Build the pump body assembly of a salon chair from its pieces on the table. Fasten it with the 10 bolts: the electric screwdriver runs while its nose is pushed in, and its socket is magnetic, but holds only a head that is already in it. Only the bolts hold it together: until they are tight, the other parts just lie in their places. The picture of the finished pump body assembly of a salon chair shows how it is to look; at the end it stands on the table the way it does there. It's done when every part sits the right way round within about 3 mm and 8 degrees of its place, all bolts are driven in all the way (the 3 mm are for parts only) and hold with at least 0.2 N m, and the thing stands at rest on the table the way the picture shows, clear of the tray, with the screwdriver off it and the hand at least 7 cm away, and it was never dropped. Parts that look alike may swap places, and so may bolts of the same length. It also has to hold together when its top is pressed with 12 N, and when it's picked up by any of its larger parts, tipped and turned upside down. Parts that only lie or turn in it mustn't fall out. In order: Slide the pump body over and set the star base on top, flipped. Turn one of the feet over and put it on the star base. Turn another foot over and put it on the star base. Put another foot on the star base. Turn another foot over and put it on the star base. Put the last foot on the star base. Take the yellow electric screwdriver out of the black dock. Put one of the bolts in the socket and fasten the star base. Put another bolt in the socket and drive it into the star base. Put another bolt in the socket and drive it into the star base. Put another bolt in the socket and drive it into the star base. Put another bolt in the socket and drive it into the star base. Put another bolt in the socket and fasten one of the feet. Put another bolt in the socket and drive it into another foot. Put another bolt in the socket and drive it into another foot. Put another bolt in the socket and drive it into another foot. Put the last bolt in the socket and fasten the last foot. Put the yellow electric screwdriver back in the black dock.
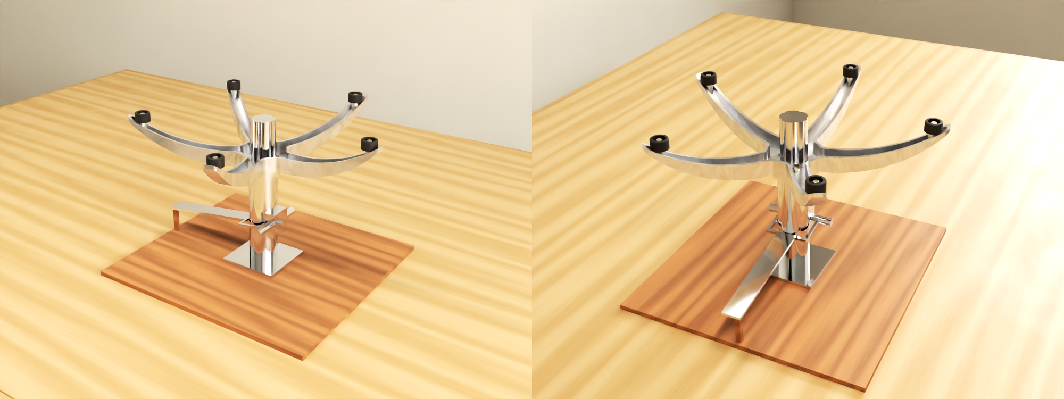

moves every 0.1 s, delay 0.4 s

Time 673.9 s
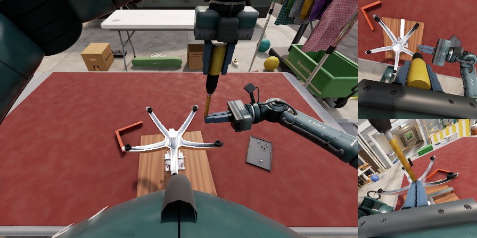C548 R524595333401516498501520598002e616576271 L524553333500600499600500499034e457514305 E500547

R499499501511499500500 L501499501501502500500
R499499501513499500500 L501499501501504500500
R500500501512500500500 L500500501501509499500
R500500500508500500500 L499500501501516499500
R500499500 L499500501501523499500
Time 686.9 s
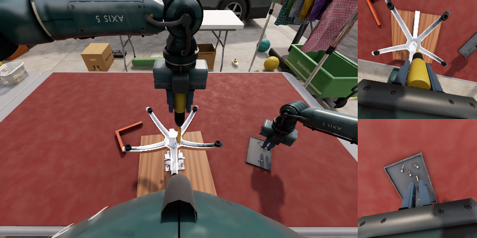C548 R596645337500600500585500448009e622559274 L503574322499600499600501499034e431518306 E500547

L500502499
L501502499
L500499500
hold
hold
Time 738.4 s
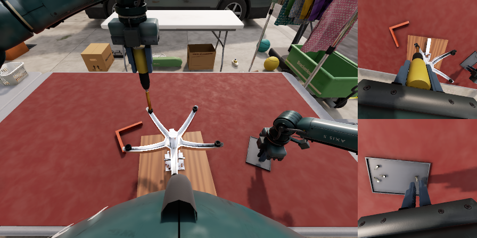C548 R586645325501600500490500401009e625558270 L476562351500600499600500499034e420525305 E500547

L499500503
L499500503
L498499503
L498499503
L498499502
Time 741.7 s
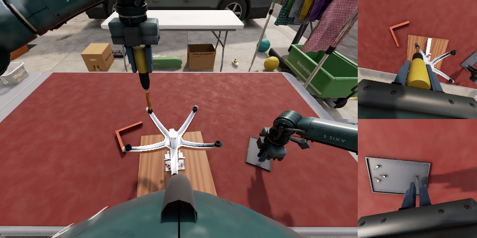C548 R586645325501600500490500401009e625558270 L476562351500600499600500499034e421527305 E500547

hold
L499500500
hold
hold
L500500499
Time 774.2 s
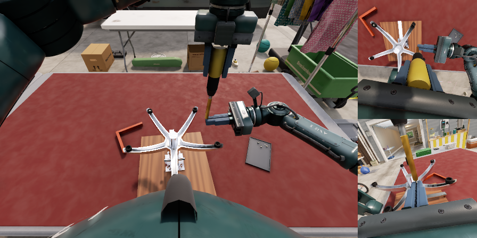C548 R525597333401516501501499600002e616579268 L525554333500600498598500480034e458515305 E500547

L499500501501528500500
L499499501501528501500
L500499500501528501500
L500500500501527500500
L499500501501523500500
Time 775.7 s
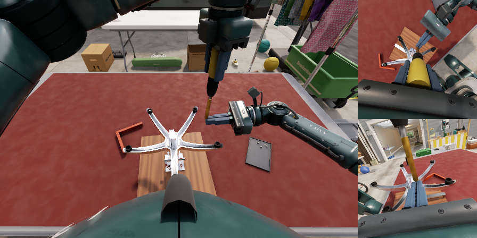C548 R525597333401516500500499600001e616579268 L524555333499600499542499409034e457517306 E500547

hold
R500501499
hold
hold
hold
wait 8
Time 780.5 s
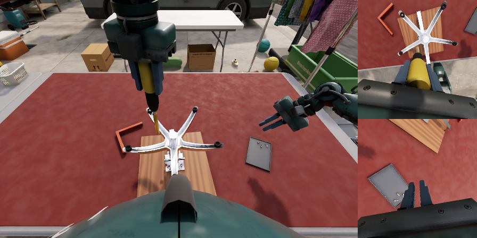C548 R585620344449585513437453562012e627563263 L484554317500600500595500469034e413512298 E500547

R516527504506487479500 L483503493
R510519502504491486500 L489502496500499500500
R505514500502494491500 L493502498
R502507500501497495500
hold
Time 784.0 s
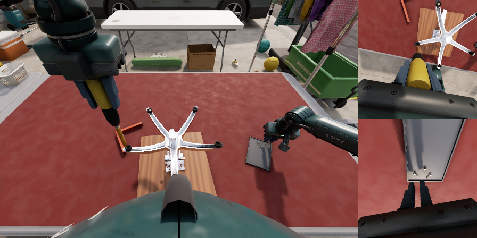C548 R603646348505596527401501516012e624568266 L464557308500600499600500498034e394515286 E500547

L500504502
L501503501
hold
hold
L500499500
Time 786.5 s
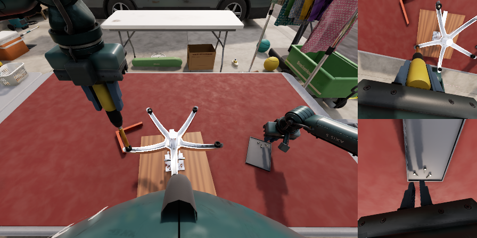C548 R603646348505596527401501516012e624568266 L464562311500600499600500498034e394518287 E500547

L500503500
L500499500
hold
hold
hold
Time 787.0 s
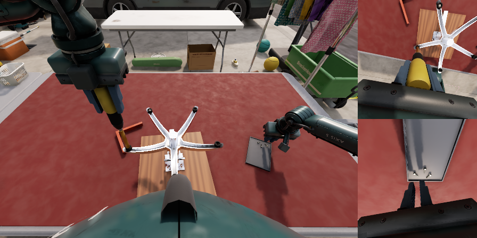C548 R603646348505596527401501516012e624568266 L464563311500600499600500498034e394518287 E500547

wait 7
L499500499
L498500499
L497501499
hold
L498500500
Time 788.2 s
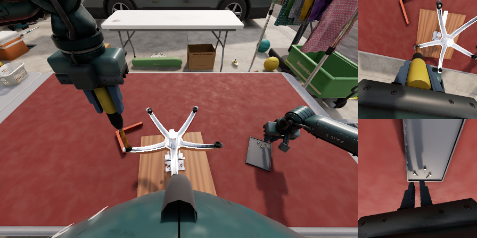C548 R603646348505596527401501516012e624568266 L464563311500600499600500498034e394518287 E500547

L499500500
L501500500
L502500501
L503500501
L503500501
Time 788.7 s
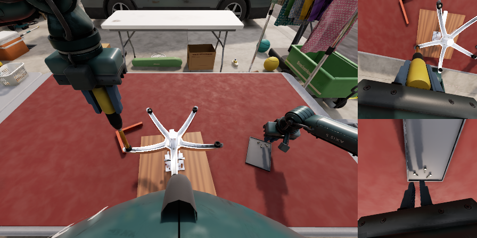C548 R603646348505596527401501516012e624568266 L464563311501600499600499498034e393519286 E500547

L503500501
L503500501500500500500
hold
hold
hold
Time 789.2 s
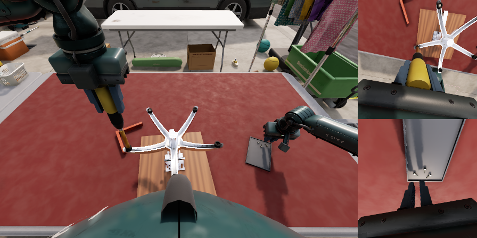C548 R603646348505596527401501516012e624568266 L465563311500600499600500498034e395518287 E500547

hold
hold
hold
Le500526509
hold
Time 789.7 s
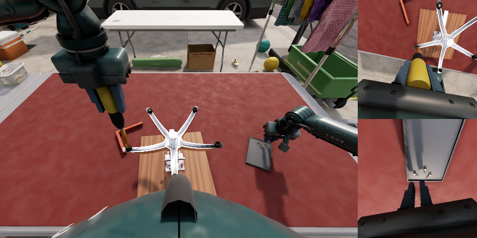C548 R603646348505596527401501516012e624568266 L465563311499600499600501498034e395518288 E500547

L500500501
hold
hold
hold
hold
hold
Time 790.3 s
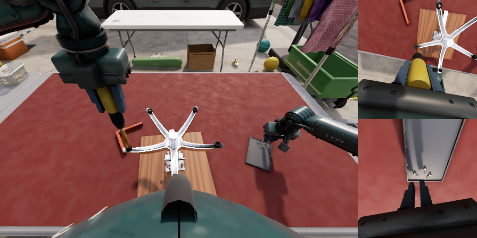C548 R603646348505596527401501516012e624568266 L465563311499600499600501498034e396524291 E500547

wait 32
L499501500
L498502499
L497503498
hold
hold
L500503500
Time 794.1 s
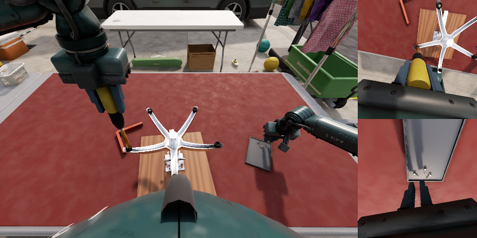C548 R603646348505596527401501516012e624568266 L465564311499600499600501498034e396525290 E500547

hold
hold
L499503500
hold
hold
L500503500
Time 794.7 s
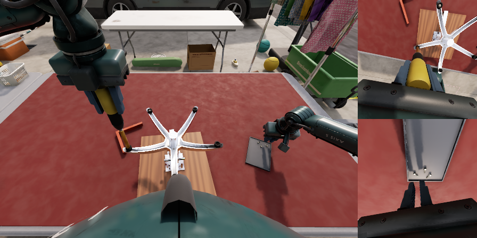C548 R603646348505596527401501516012e624568266 L464564311500600499600500498034e395525290 E500547

hold
L500504500
hold
L499503500
hold
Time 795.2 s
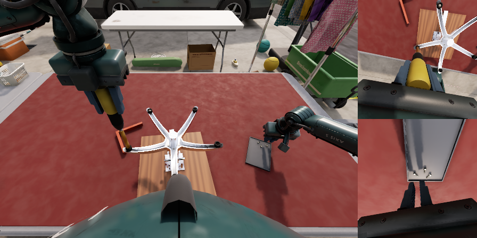C548 R603646348505596527401501516012e623568266 L464564311500600499600500498034e394525290 E500547

hold
hold
L500504500
hold
hold
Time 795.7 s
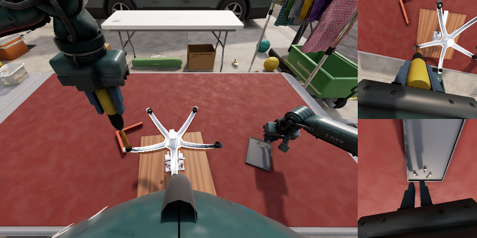C548 R603646348505596527401501516012e623568266 L464564311500600499600500498034e394525290 E500547

hold
hold
hold
hold
L499503500
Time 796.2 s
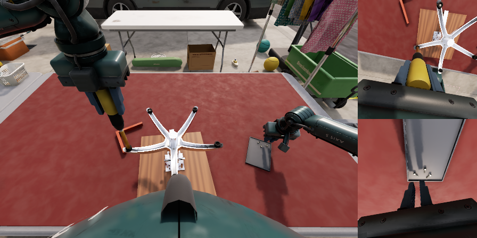C548 R603646348505596527401501516012e624568266 L464565311500600499600500498034e395525290 E500547

hold
hold
L500504500
hold
L500503500
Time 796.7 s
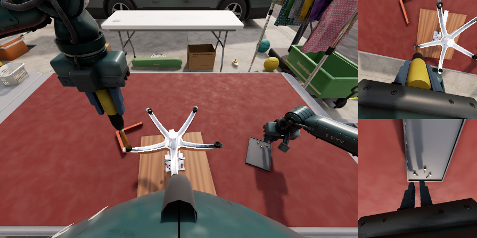C548 R603646348505596527401501516012e623568266 L464565311500600499600500498034e395525290 E500547

hold
L499503500
hold
hold
hold
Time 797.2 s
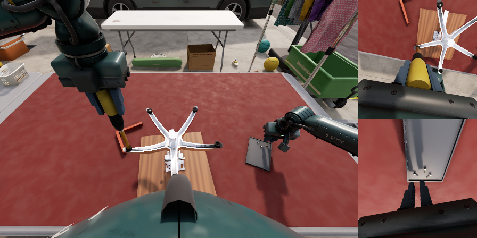C548 R603646348505596527401501516012e624568266 L464565311500600499600500498034e395525290 E500547

L500503500
L500504500
hold
L499503500
hold
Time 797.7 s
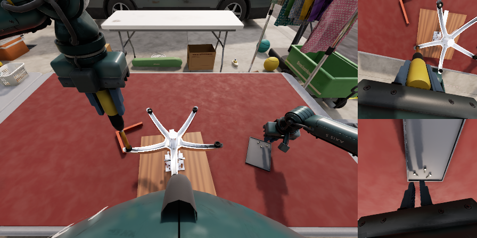C548 R603646348505596527401501516012e624568266 L464565311500600499600500498034e394526290 E500547

hold
L500504500
hold
L500503500
hold
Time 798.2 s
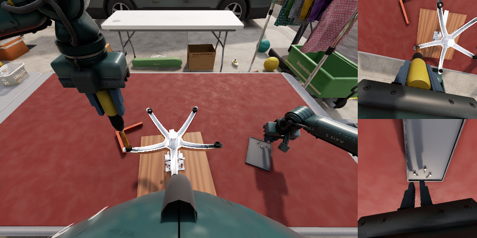C548 R603646348505596527401501516012e624568266 L464565311500600499600500498034e394526290 E500547

L499503500
hold
hold
hold
hold
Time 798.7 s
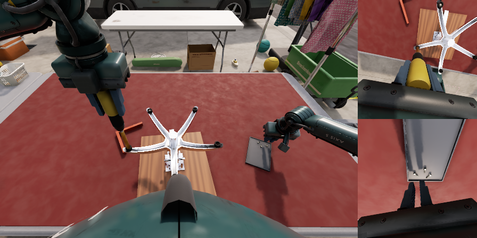C548 R603646348505596527401501516012e624568266 L464565311500600499600500498034e394526290 E500547

hold
Le510552516
hold
L499505501
hold
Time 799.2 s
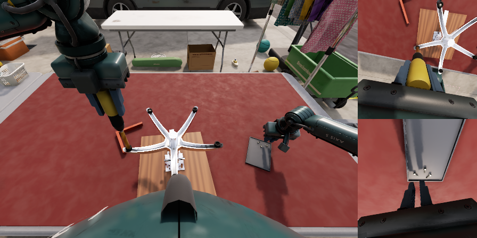C548 R603646348505596527401501516012e623568266 L464565311500600499600500498034e394526290 E500547

hold
hold
hold
hold
hold
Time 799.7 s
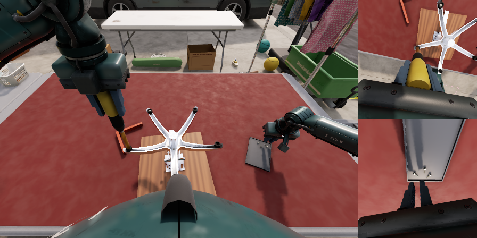C548 R603646348505596527401501516012e623568267 L464566311500600499600500499034e397539294 E500547

hold
hold
hold
hold
hold
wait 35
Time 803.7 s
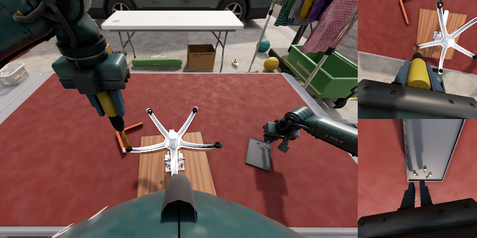C548 R603646348505596527401501516012e623568267 L464566311500600499600500498034e397539294 E500547

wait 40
R500502500
R500505500 L499501501e498496498
R500508500 L499499501
R499510499 L499497500e497491497
R498510499 L499496499
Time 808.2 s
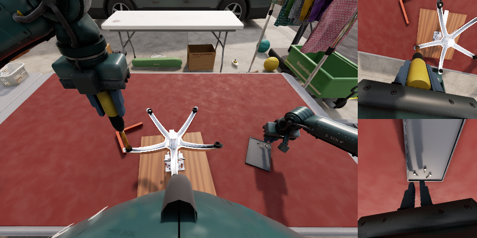C548 R603646348505596527401501516012e623568267 L464566311500600499600500498034e397539294 E500547

R499509499 L499495499e498489497
R500506499 L500494499
R500504499 L500496500
R500503500
hold
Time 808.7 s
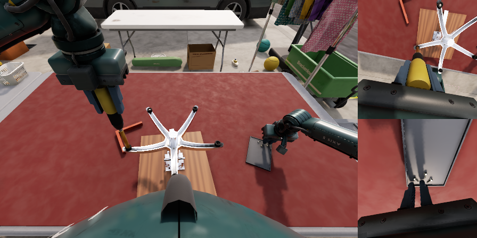C548 R603649347505596526401501516012e623569266 L464563311500600499600500498034e396534293 E500547

hold
R500501500500500500488
hold
hold
hold
hold
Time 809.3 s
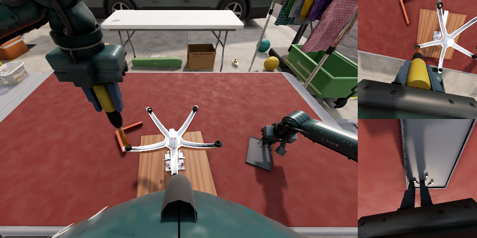C548 R603651347505596527401501516012e623570267 L464562311500600499600500498034e396532293 E500547

hold
hold
hold
hold
R500498500
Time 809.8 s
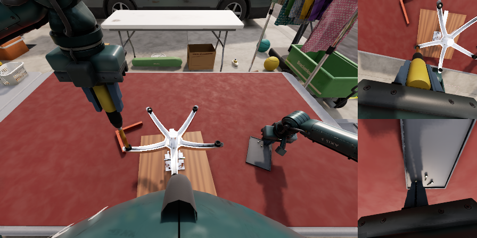C548 R603651347505596527401501516002e623570267 L464562311500600499600500498034e396532293 E500547

R500495500
R499492500
R499491500
R500493501
hold
R500500500
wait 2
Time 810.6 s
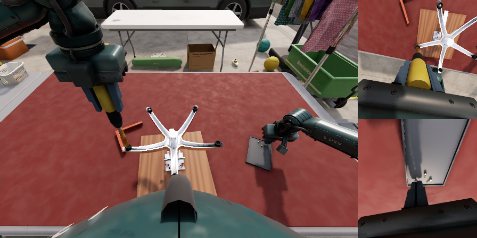C548 R603648347505596527401501516002e623569266 L464562311500600499600500498034e396532293 E500547

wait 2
R500499500
R498495500500502502500 L500496500e499493499
R495490499499504505500 L501492500
R490483499497508510500 L504486501e502482499
R485477499495512516500 L507483502e505477499
R479468499493518522500 L514482505e510472501
R474462497491522526500 L521484507e517471505
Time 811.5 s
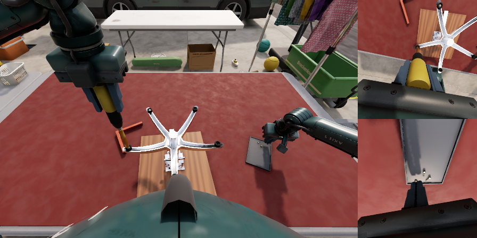C548 R602647347504596526402499518002e623569266 L464563311500600499600500498034e396532292 E500547

R471458497487524529500 L529489511
R469456496485525531500 L536494515
R465458495483524530500 L540499517
R462460495482522528500 L542500516
R457467496481519526500 L543499515
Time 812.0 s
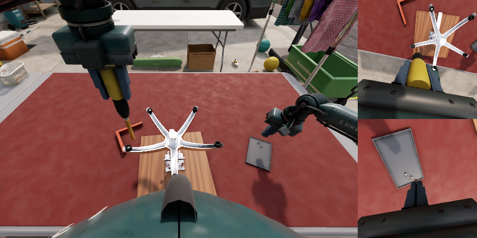C548 R592631346476595518418470548002e625565265 L471555313500600499600500498034e401520293 E500547

R453475496481516523500 L543497515
R450483494481514521500 L543498516
R448488493482513519500 L542499516
R447490492482511518500 L544499516
R448490492482510517500 L544498517
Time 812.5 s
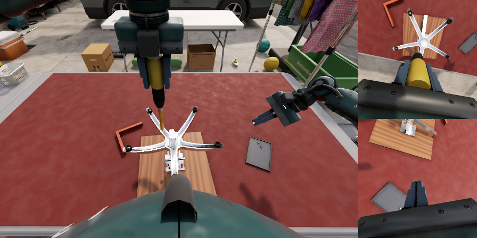C548 R571611344436577508464461585002e625564266 L493554321499600498600500498034e421516303 E500547

R454491493484508515500 L539498516
R459491492486506512500 L533499513
R464492491490504509500 L524499509
R468493490493503506500 L515499506
R476494492496502503500 L507499503
